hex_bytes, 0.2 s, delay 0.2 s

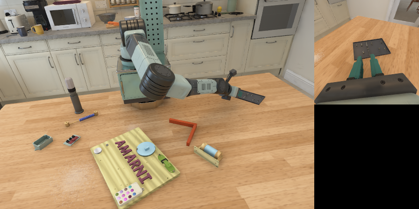R 387 525 881, 70 51 51, 65 -15 -75, 24. Camera 575, -4 54 84, 100 7 0

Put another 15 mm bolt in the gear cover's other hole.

7D37F086F81C80A843BE6
